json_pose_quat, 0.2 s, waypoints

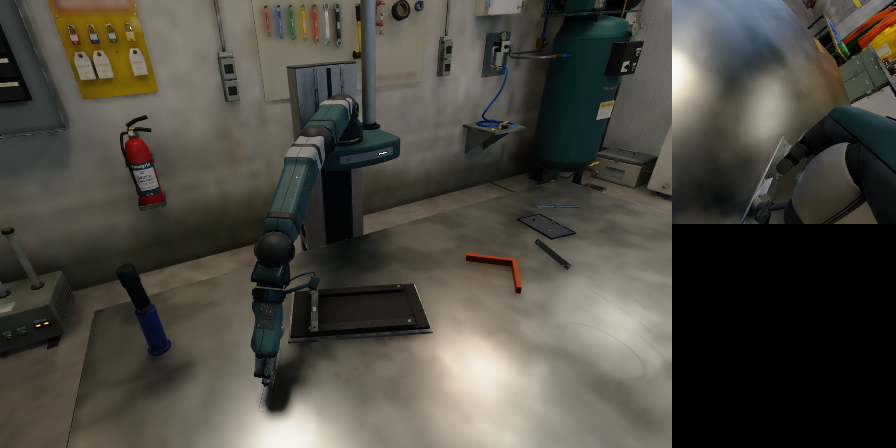R 694 -481 20, -4 -13 -99, 88 -47 3, 20, tips 15 22 124, 15 71 125, 6 44 74. Base. Camera 1212 -543 600, -81 35 -47, 42 91 -5
{"arm": {"position": [0.694, -0.481, 0.020], "rotation": [0.048, 0.855, 0.513, -0.050], "gripper": 0.020, "thumb": [0.015, 0.022, 0.124], "index": [0.015, 0.071, 0.125], "middle": [0.006, 0.044, 0.074]}, "base": [0.000, 0.000, 0.000]}

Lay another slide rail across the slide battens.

{"arm": {"position": [0.694, -0.481, 0.016], "rotation": [0.047, 0.855, 0.514, -0.050]}}
